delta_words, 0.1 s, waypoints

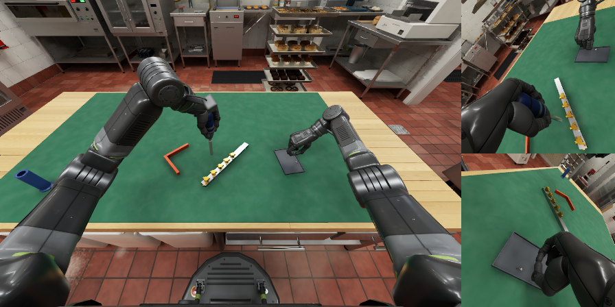R 295 549 458, -3 100 -1, -99 -3 -13, 0, tips 18 40 105, 20 53 107, 7 44 66, -10 42 59, -21 41 53. L -70 336 387, 1 100 -1, -50 0 -87, 23, tips 22 -26 124, 24 -64 125, 5 -64 124, -10 -43 56, -22 -42 50. Base. Head 0 46. Camera 588, 0 76 65, 100 0 0

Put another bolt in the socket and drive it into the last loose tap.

R left 20 up 14 near 6 tipaway 6 cw 3 tipright 2t500502499i500498498m500500500r500500499l500500500 L up 1 close 15t499467487i497515495m500517492r500500500l501501501 B500501500 E502503
